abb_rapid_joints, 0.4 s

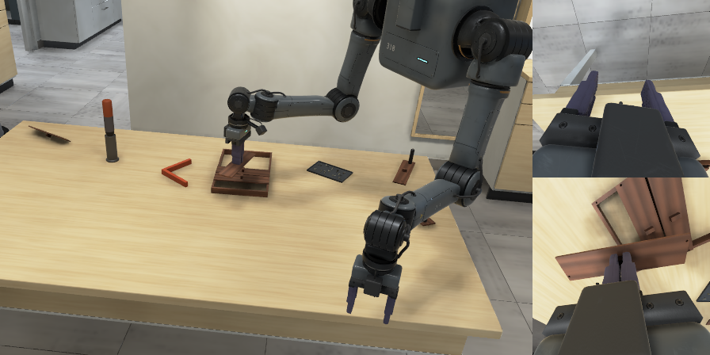R joints 2 5 2 98 27 -101 18, 437 -326 128, 0 0 -100, -73 -68 0, 7. L joints 7 6 19 91 18 -100 8, 440 430 128, 0 0 -100, 70 -71 0, 68. Torso joints 554. Base. Camera 1030 1065 893, -40 -78 -48, -90 42 6
T_ROB_R: MoveAbsJ [2.4,5.4,2.1,97.7,27.3,-101.5,18.0], vmax, fine, tool0;
T_ROB_R: g_MoveTo 6.6;
T_ROB_L: MoveAbsJ [6.9,5.7,18.8,91.2,17.8,-100.1,7.9], vmax, fine, tool0;
T_ROB_L: g_MoveTo 68.1;
Set_torso [554.0];
Set_base [0.0,0.0,0.0];

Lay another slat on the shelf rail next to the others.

T_ROB_R: MoveAbsJ [-0.8,7.5,7.6,100.1,34.8,-103.0,27.4], vmax, fine, tool0;
T_ROB_R: g_MoveTo 0.0;
T_ROB_L: MoveAbsJ [7.0,5.7,18.7,91.2,17.9,-100.1,7.9], vmax, fine, tool0;
